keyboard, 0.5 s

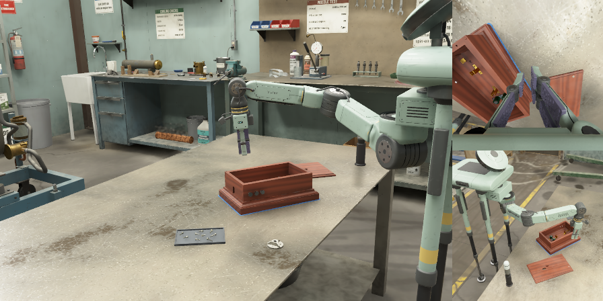R 55 452 1615, 8 100 0, 8 -1 100, 12. Base. Camera 1359, -1 27 96, 100 3 0

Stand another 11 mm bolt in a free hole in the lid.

> a46 r11 s102 q2 j2
